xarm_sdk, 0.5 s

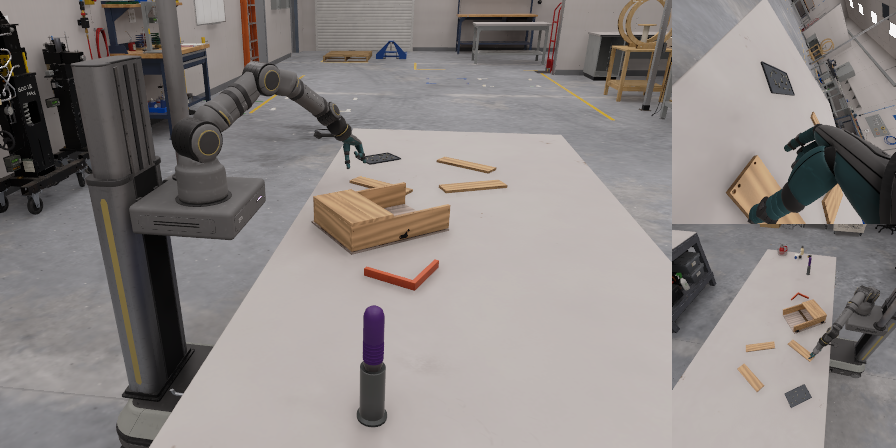R 405 508 66, 22 -13 -97, 52 86 0, 53, tips 13 -5 104, 13 83 105, 5 37 63. Base. Camera 662 -1262 607, -17 90 -40, 98 18 -1
arm.set_servo_cartesian([405.4, 508.2, 66.4, -180.0, 14.8, 148.9])
arm.set_gripper_position(556)
arm.move_thumb(13.1, -5.1, 104.1)
arm.move_index(12.8, 83.4, 105.3)
arm.move_middle(5.3, 37.0, 62.8)
base.move(0.0, 0.0, 0.0)

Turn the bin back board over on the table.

arm.set_servo_cartesian([408.8, 505.4, 37.9, -179.9, 14.8, 149.9])
arm.set_gripper_position(561)
arm.move_thumb(13.0, -5.5, 104.3)
arm.move_index(13.2, 84.2, 105.1)
arm.move_middle(5.3, 37.0, 62.9)
